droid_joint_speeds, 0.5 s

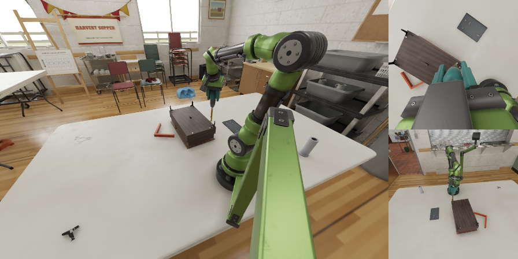R joints 31 -17 -5 121 -42 75 38, 198 -232 270, 1 -38 -93, -100 -4 0, 39. Camera 16 421 561, 33 -73 -60, -91 -41 0

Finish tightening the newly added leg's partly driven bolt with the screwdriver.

[0.01, -0.01, -0.02, 0.09, 0.02, -0.11, 0.04, 0.70]
